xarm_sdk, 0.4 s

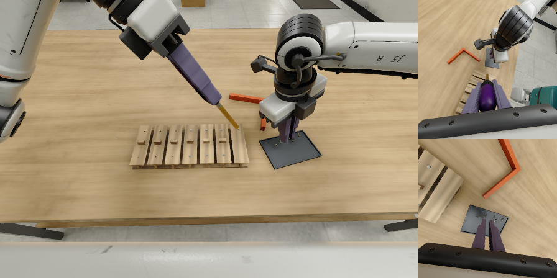R 417 -213 48, 4 -30 -95, 49 -83 28, 10. L 405 1 204, 0 -55 -84, -85 -44 29, 31. Base. Camera 142 0 421, 58 0 -82, 0 -100 0
right.set_servo_cartesian([417.1, -212.9, 48.5, 163.5, 6.5, 28.7])
right.set_gripper_position(64)
left.set_servo_cartesian([404.8, 0.6, 204.2, 160.7, -27.8, -53.2])
left.set_gripper_position(207)
base.move(0.0, 0.0, 0.0)

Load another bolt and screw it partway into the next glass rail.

right.set_servo_cartesian([411.7, -203.0, 51.2, 169.2, 2.5, -4.0])
right.set_gripper_position(65)
left.set_servo_cartesian([404.9, 0.6, 204.9, 160.7, -27.8, -53.1])
left.set_gripper_position(0)
base.move(0.1, -0.1, 0.0)
